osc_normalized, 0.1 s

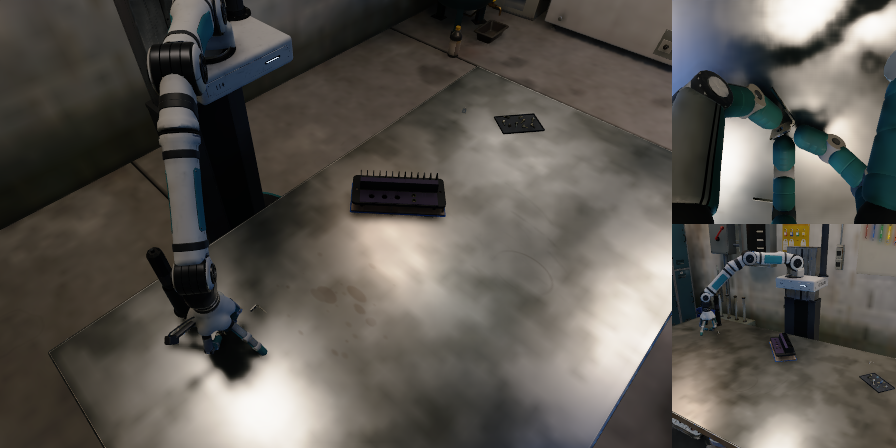R 578 -430 3, 0 0 -100, -60 80 1, 16, tips 0 -16 132, 111 -36 131, 9 13 132, -9 13 133, -113 -37 129. Base. Camera 1119 -578 973, -46 46 -76, 72 70 -1

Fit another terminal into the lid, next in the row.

[0.000, -0.005, 0.000, 0.000, 0.000, 0.000, 0.79, 0.000, 0.000, 0.000, 0.000, 0.000, 0.000, 0.000, 0.000, 0.000, 0.000, 0.000, 0.000, 0.000, 0.000, 0.000, 0.000, 0.000, 0.000]
